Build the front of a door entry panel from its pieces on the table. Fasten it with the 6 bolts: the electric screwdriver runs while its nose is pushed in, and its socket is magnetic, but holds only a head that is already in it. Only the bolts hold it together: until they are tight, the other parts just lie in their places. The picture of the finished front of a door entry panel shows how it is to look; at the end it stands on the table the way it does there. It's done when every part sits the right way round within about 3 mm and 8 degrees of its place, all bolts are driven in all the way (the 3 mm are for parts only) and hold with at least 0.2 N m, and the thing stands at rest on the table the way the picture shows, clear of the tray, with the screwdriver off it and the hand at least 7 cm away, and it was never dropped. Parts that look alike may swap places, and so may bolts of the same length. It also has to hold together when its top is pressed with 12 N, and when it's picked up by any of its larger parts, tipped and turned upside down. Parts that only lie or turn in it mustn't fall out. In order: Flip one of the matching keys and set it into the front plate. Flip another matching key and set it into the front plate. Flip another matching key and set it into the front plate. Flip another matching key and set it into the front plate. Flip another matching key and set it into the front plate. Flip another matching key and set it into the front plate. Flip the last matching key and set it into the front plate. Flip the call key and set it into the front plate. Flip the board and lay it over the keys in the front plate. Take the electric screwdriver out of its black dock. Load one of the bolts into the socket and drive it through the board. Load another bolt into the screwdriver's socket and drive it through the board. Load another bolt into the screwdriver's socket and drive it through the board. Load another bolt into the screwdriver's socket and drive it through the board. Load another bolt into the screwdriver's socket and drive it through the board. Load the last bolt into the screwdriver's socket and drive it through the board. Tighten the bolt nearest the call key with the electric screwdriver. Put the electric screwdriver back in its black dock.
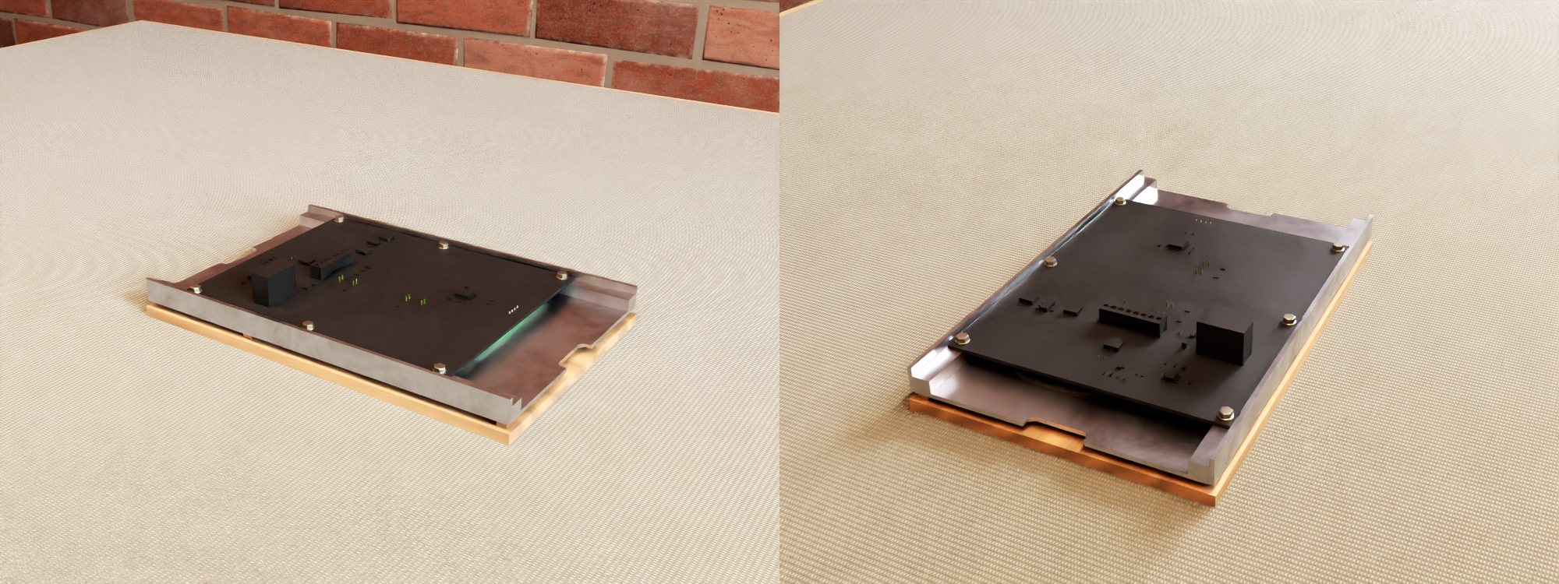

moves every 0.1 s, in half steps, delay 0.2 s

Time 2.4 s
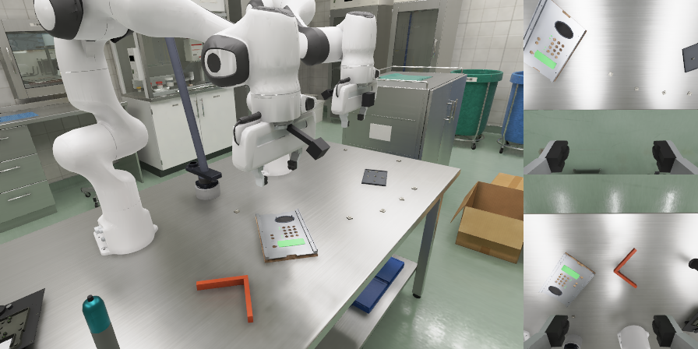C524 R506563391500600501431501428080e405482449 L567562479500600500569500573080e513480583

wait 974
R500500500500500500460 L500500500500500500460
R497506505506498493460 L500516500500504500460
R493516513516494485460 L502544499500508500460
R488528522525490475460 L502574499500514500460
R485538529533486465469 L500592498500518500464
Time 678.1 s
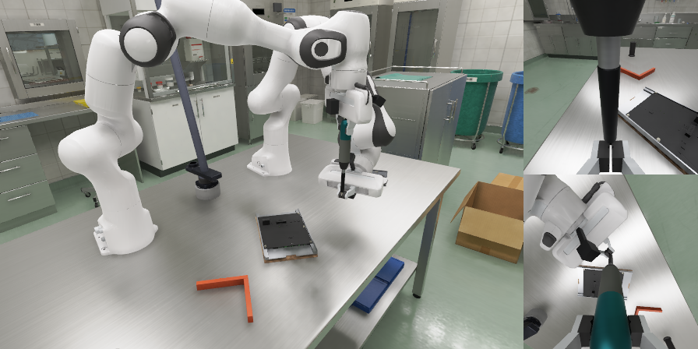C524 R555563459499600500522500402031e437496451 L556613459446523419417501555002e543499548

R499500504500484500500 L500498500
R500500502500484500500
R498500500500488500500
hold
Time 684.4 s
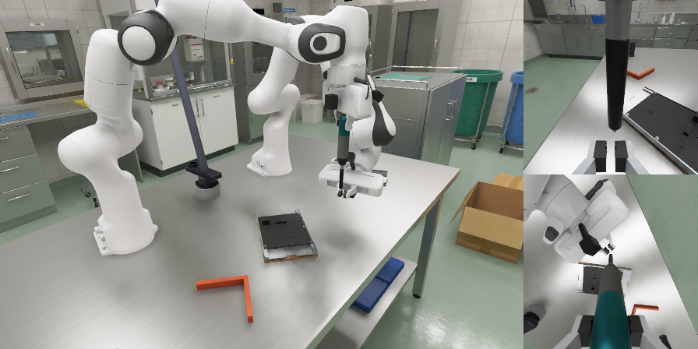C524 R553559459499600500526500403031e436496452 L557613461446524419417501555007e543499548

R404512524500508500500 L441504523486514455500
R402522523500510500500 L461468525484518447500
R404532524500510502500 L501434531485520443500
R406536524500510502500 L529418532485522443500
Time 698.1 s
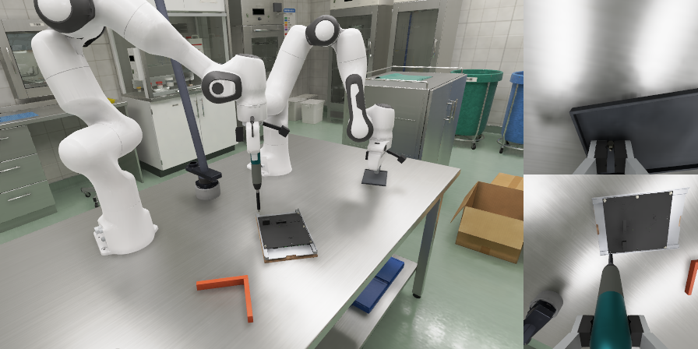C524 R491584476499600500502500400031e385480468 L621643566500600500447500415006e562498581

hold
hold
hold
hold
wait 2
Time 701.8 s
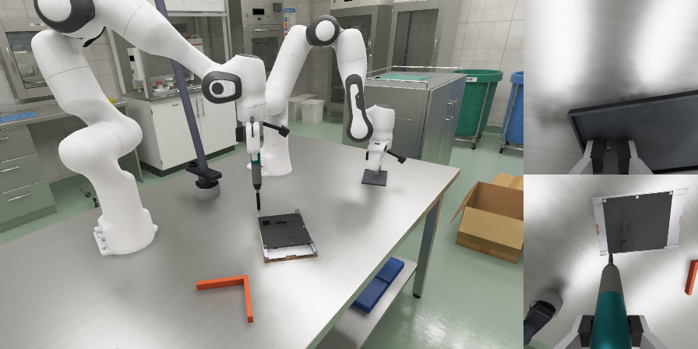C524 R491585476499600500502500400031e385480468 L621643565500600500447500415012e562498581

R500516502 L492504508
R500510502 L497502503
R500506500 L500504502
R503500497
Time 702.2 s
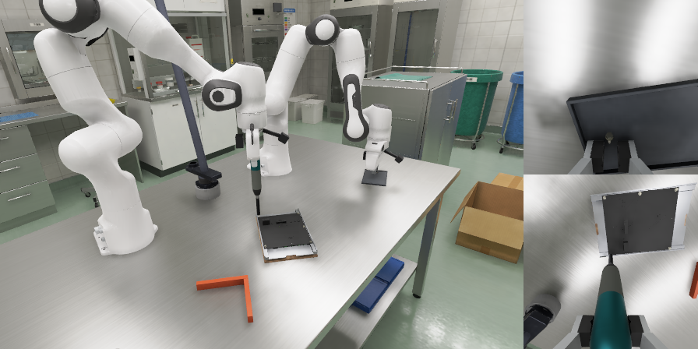C524 R490590476499600500502500400031e388480467 L619643567500600500448500414012e562498583

R505498497
R503498503 L500500500
R498498508500500500500 L500500502500500500488
R494500507
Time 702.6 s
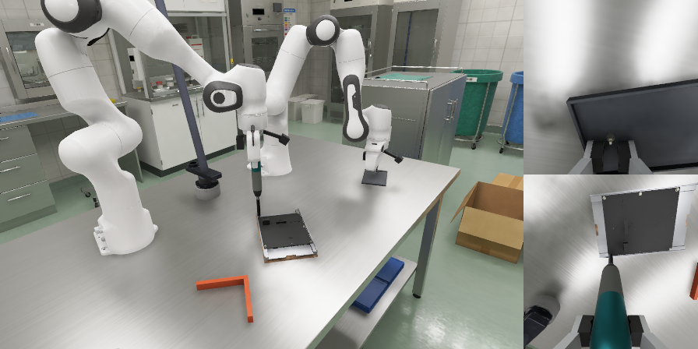C524 R491591476499600500502500400031e389480467 L619644567500600500448500414012e562498583

R494500501
R495500497
R499500494
R503500495
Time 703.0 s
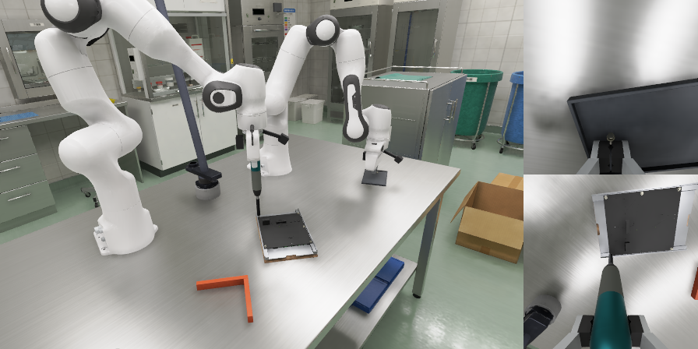C524 R490591477499600500502500400031e388480468 L619644567500600500448500414001e562498583

R506500499
R505500505
R501500506
R497500503
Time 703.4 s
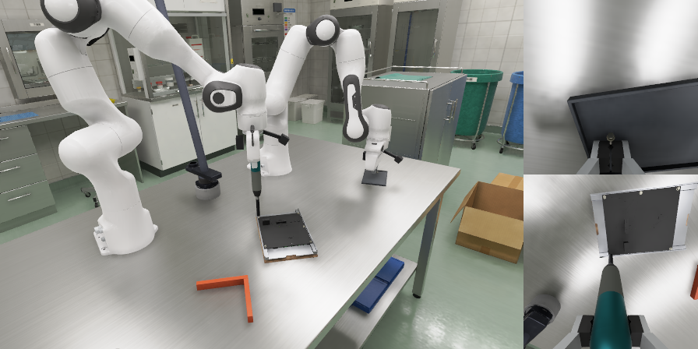C524 R491591476499600500502500400031e389480467 L619644567500600500448500414002e562498583

R496498501
R497498497
hold
R501500496501500502500
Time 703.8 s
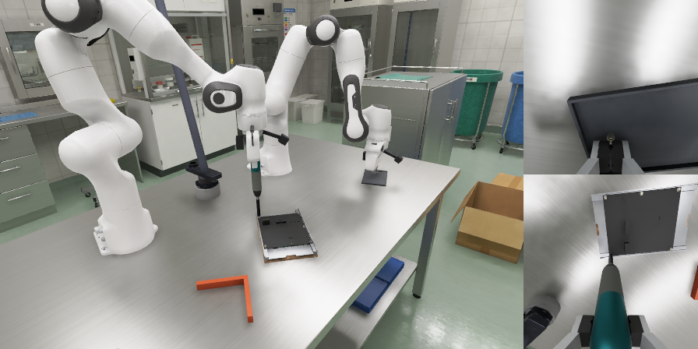C524 R490591477499600499502499400031e389480467 L619644567500600500448500414002e562498583

R502500499
R502500500
hold
hold
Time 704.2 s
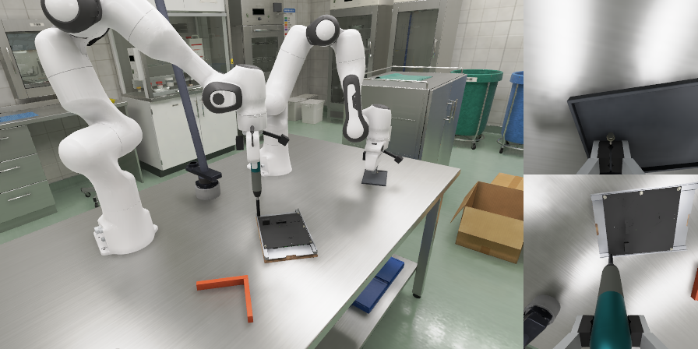C524 R490591476499600500502500400031e389480467 L619644567500600500448500414002e562498583

R498500500
R498502500
hold
R500500500
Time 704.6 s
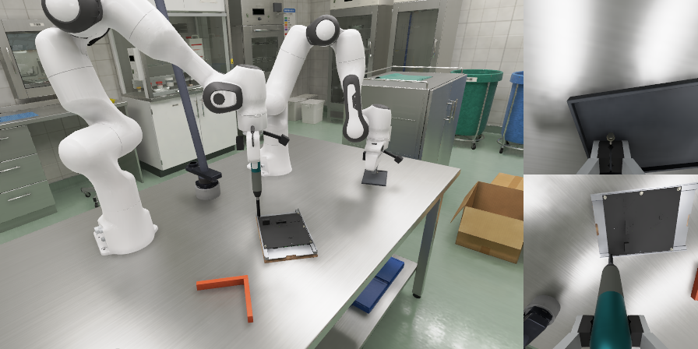C524 R491591476499600500502500400031e389480467 L619644567500600500448500414002e562498583

hold
hold
hold
hold
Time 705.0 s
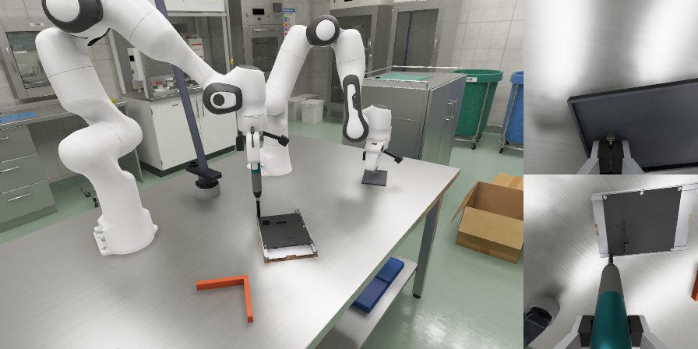C524 R491592476499600500502500400031e390480467 L619644567500600500448500414002e562498583

hold
hold
hold
hold
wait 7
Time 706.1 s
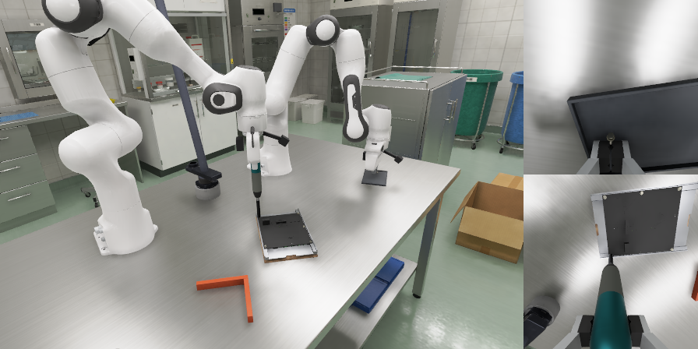C524 R490592476499600500502500400031e390480467 L619644567500600500448500414002e562498583

hold
hold
hold
hold
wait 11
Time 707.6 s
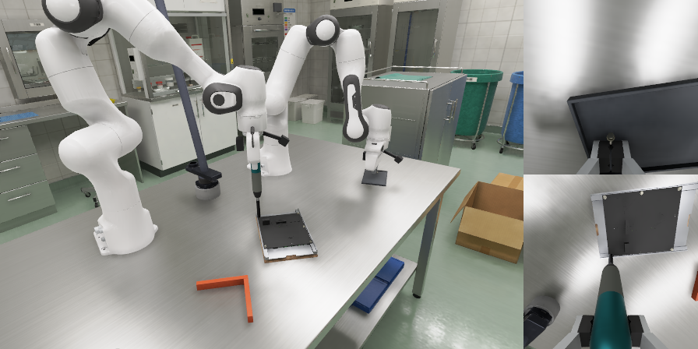C524 R490592476499600500502500400031e390480467 L619644567500600500448500414002e562498583

hold
hold
hold
hold
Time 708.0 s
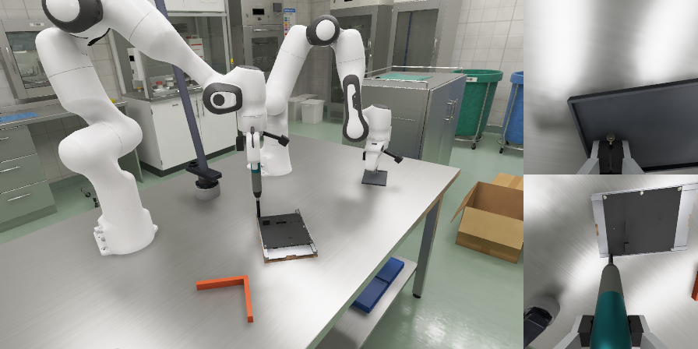C524 R491592476499600500502500400031e390480467 L619644567500600500448500414002e562498583

R500500500 L500486498
R498504500 L499462498
R498506500 L503438486500494502500
R498508501 L509428465497484503500
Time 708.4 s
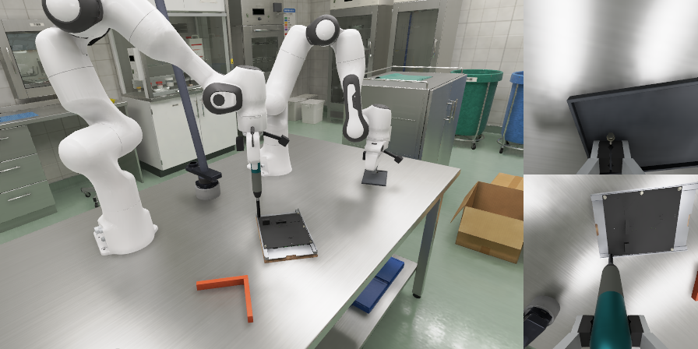C524 R491592476499600500502500400031e390480467 L618643567500600500448500414002e561497583

R498508501 L514436444497468505500
L519458429494452509500
L521478421493444513500
R498506500 L522488417493442513500
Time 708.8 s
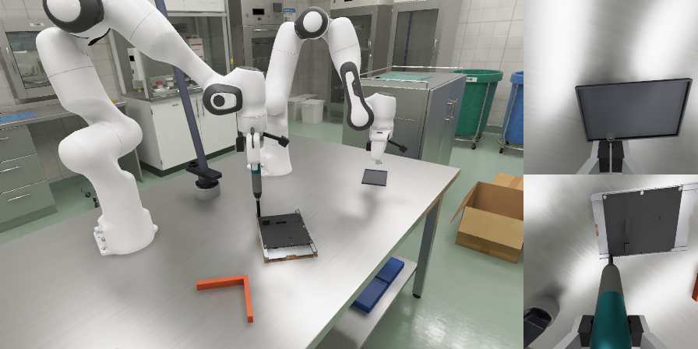C524 R491593476499600500502500400031e390480467 L619631562499600499456498410002e551490583

L518490416495440513500
L514490417495440513500
L508490416496442516500
L500488414496442516500
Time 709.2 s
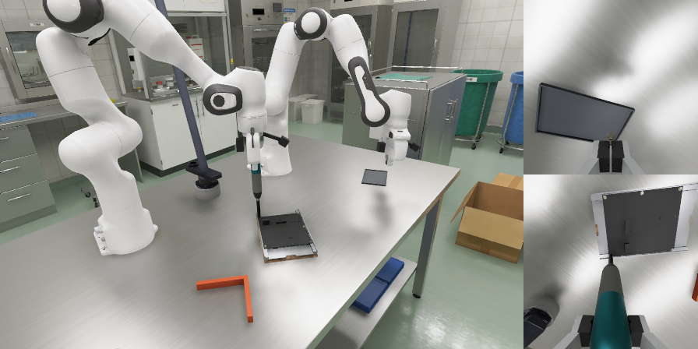C524 R491593476499600500502500400031e390480467 L624626543491599492504492400002e553492578

L489490411498442516500
R496506501 L481492411500442518500
L471496415499442520500
L466498422499442520500
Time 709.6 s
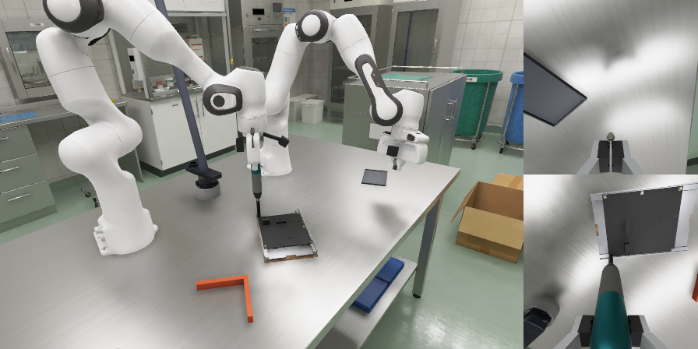C524 R491593476499600500502500400031e390480467 L624623524485598485548494413002e555495573

L460496427501444521500
L456494428503444523500
R499504498 L452494429505444524500
L447496431506444524500
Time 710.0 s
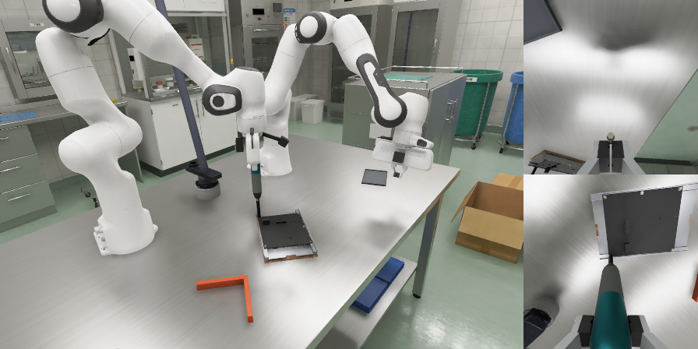C524 R490593476500600500502500400031e390480467 L616623507478595477581505442002e555496567

R500506500 L441498436506446526500
R500508502 L439500440506446526500
R498510500 L434500441507446529500
R496510499 L433500445509448529500
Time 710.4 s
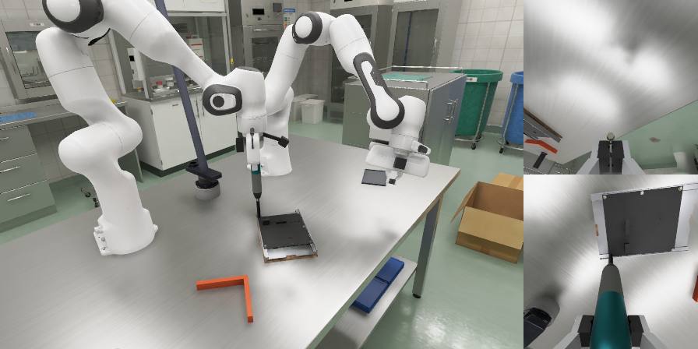C524 R490593476499600500502500400031e390480467 L607622494473592472595521477002e552496563

R496510501 L432498450509448529500
R496510501 L425498453509448531500
L422500456511450531500
L421502462513450532500
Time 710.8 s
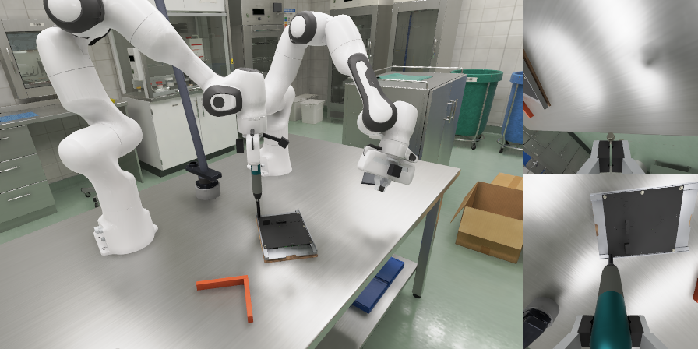C524 R490593476499600500502500400031e391480467 L591621480466587464587543523002e549496559

L419502468512450534500
L417504476514452534500
L415504485516454537500
L415502496516454537500
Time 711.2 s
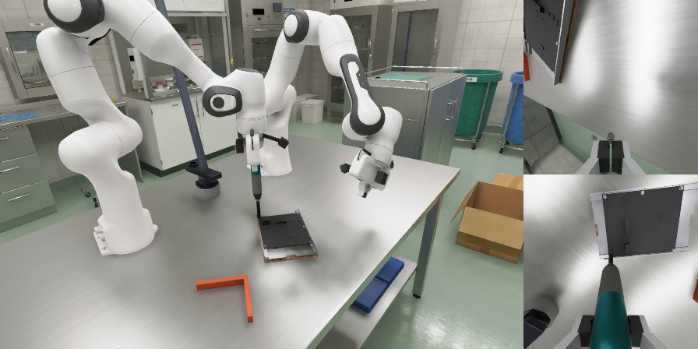C524 R490594476500600500502500400031e391480467 L573622472461582458558558557002e545495556

L414502506516454537500
L414506516518456537500
L418508525517458539500
L418506532519458540500
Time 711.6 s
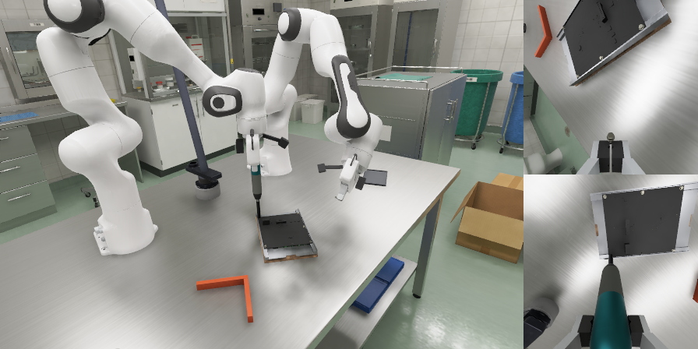C524 R490594476500600500502500400031e391480467 L555622471455575452517560578002e541493555

L421504536521460540500
L421504536521462542500
L421510530520462544500
L422518524520462544500
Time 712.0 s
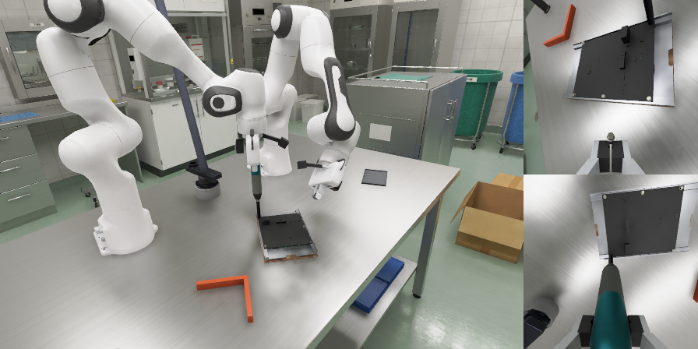C524 R490594476500600500502500400031e391480467 L537624477451569447473546585002e536490557

L430530508521466542500
L446540487521470540500
L463542476517476531500
L476534480510484519500
